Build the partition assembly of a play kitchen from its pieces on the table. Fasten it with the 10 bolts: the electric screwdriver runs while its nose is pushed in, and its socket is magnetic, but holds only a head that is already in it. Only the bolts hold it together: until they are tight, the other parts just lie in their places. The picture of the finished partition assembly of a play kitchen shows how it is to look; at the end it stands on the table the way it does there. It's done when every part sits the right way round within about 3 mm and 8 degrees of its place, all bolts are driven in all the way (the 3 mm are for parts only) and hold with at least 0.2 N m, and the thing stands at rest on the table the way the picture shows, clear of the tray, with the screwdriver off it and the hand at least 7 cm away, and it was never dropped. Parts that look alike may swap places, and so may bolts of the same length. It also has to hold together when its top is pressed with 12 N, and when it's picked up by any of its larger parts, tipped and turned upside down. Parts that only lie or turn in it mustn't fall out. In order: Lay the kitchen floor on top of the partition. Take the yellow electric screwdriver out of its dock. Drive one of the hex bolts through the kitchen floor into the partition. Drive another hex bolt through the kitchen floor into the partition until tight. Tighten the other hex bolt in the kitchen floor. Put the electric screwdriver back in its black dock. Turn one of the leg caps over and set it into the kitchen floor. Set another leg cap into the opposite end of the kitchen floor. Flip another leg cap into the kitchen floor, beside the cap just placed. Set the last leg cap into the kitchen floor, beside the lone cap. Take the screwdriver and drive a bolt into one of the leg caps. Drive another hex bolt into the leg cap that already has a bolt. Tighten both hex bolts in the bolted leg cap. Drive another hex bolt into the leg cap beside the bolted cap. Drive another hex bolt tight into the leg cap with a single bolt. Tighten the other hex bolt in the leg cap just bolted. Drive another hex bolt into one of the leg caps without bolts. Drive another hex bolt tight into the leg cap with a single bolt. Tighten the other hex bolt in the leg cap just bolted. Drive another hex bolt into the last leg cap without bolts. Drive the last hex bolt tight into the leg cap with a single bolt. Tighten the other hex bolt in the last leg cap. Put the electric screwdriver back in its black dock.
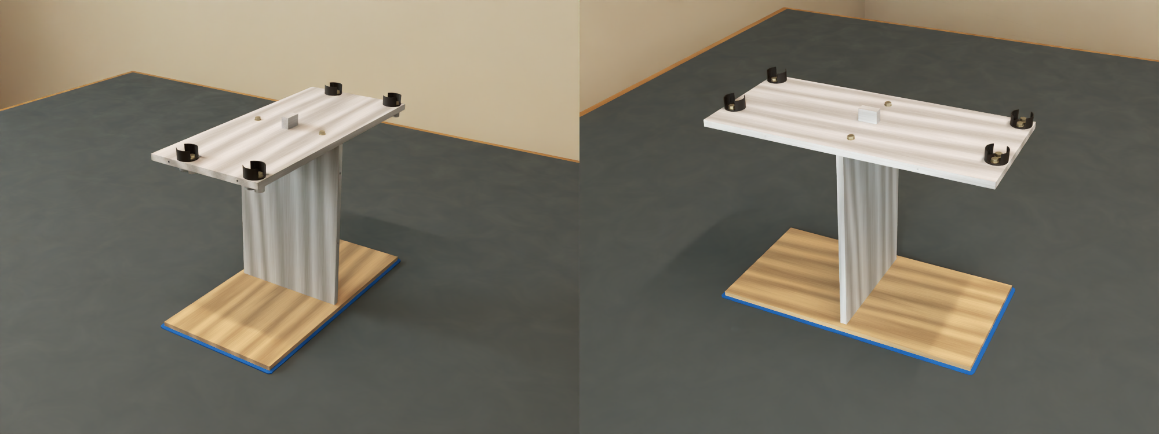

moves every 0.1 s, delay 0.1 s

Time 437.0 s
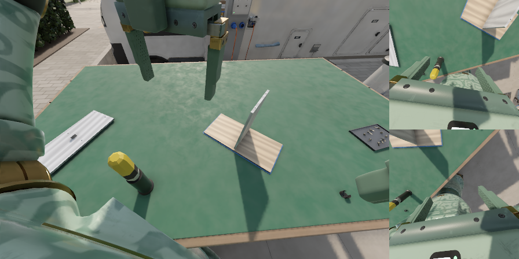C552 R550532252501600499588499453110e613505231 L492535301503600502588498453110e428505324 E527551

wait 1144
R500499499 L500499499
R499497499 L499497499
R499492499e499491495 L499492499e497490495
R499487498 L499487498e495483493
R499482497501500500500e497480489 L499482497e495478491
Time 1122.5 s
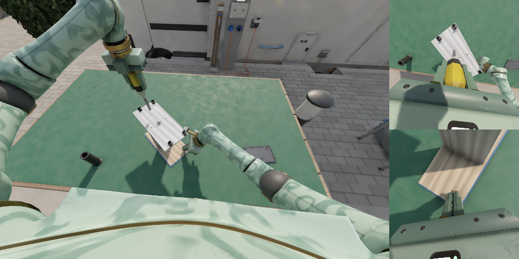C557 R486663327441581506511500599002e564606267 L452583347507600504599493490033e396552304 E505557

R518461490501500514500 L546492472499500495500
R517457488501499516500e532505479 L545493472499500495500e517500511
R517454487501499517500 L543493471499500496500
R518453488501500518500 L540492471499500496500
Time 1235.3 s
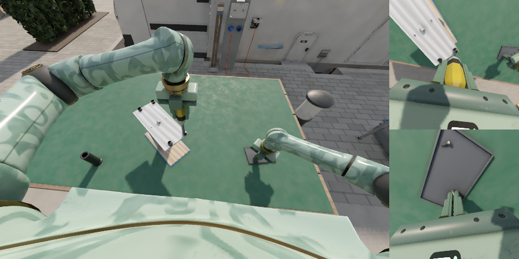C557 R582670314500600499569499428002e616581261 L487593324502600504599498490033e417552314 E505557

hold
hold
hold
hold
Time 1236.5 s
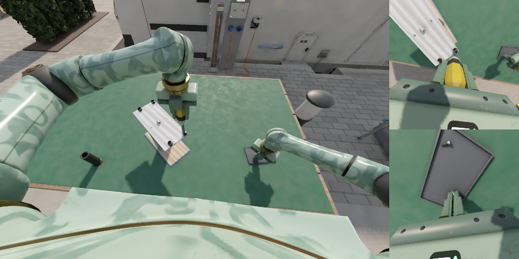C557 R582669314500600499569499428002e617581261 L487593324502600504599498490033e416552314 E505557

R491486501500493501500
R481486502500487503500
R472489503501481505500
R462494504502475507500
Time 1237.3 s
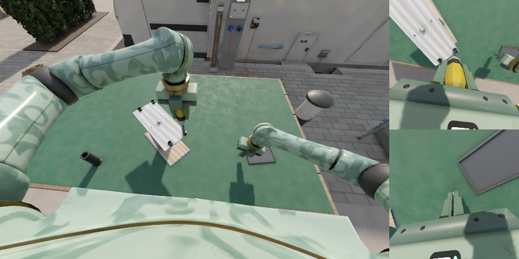C557 R556663318485599501597515480002e610584268 L487593324502600504599498490033e417552314 E505557

R456499505507470508500
R455498507508471507500
R454498507509471507500e480507515
R454499508510471507500
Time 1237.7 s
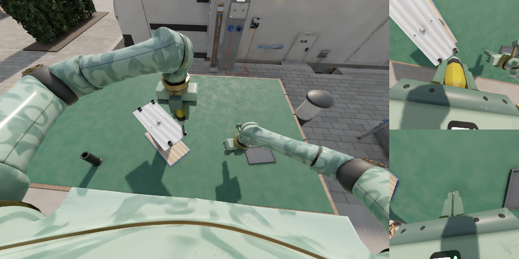C557 R537663320474597503594525525002e602587273 L487593324502600504599498490033e417552314 E505557

R455500508510471508500
R456499506511471508500
R457499506512472507500
R457499506513473507500
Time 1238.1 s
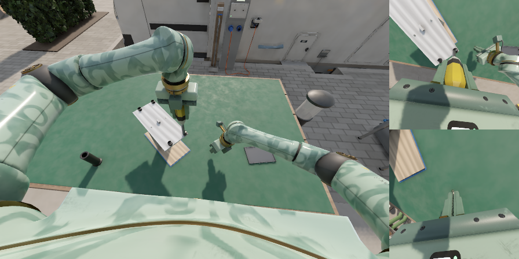C557 R518663323462593504572527564002e592590278 L487593324502600504599498490033e416552314 E505557

R455499506514473507500
R454499505515473507500
R454499504516474507500
R456500505516475506500
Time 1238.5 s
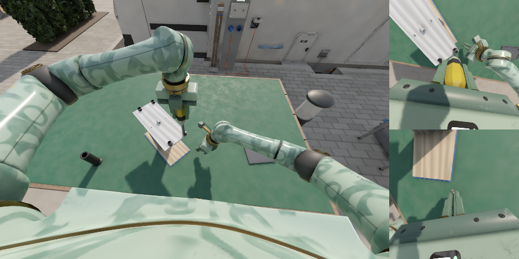C557 R498662326451587505538516591002e580593281 L487593323502600504599498490033e417552314 E505557

R460501505515478506500
R468503505511483505500 L500501500
R477504503508488503500
R488504501 L500502500
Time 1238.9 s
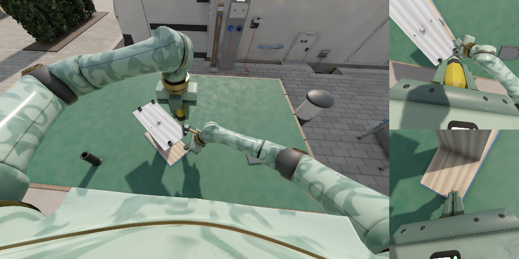C557 R484663327444583506512502599002e569595282 L487592324503600503599498490033e417552314 E505557

R495504500 L500503500
R499505500501500500500
R499506500
R499506500
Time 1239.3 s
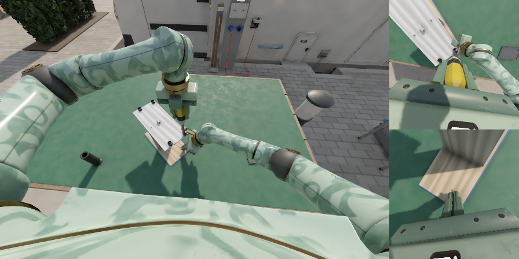C557 R483666327444582506511500599002e567596282 L487593324502600503599498490033e416552314 E505557

R498505500
R499503500
R500503500
hold
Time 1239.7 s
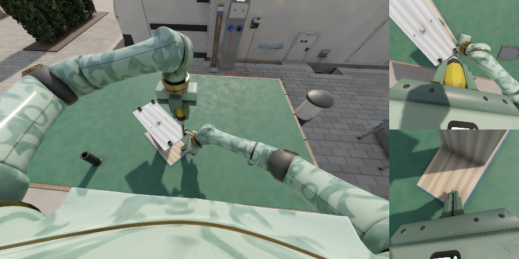C557 R482667328444582506511500599002e565596281 L487593324503600503599498490033e417552314 E505557

R500501500
L500503500
hold
hold
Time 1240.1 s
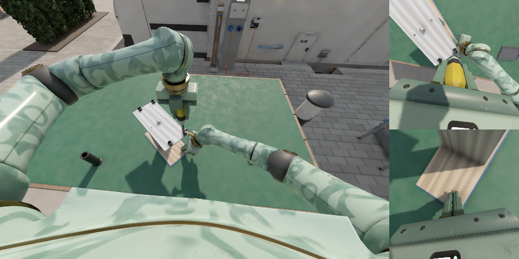C557 R482668328444582506511500599002e565596281 L487593324502600503600498491033e417552314 E505557

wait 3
L500503500
hold
L500503499
hold
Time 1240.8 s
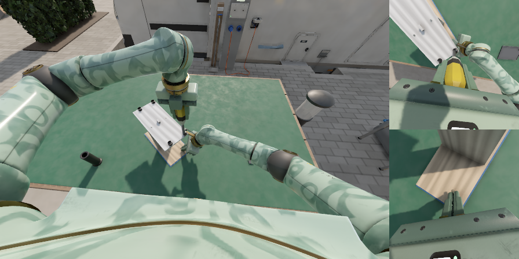C557 R482668328444582507511500599002e565596281 L487593324502600503599498490033e417552314 E505557

hold
hold
hold
hold
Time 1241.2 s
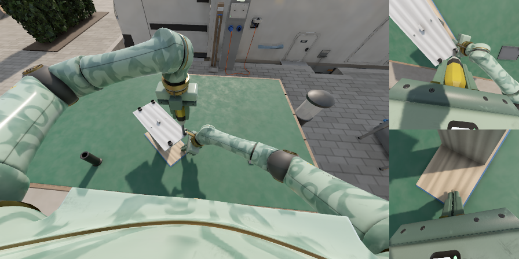C557 R482668328444582506511500599002e565596281 L487593324502600504599498490033e417552314 E505557

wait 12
R500501500
hold
hold
hold
R500502500
hold
hold
hold
hold
hold
L500502500
L500498500
L501493500
L501493499
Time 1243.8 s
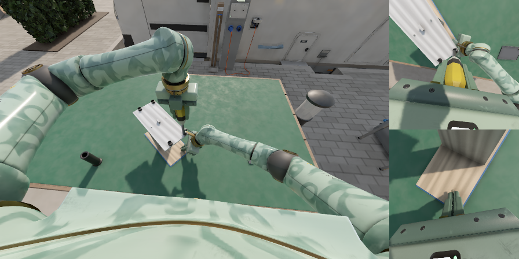C557 R482668328443582506511500599002e565596281 L487592324502600503599498490033e417551314 E505557

L501492499
L501494501
L502497502
L503499504
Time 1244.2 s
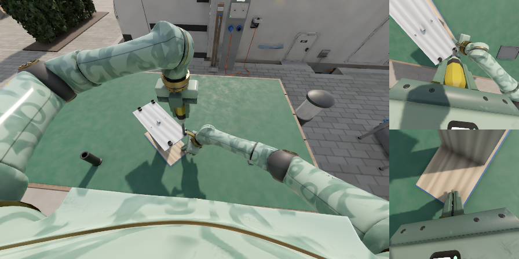C557 R482668328443582507511500599002e565596281 L488590324503600504599498490033e417550314 E505557

L504500504
L503500504
L501501502
hold
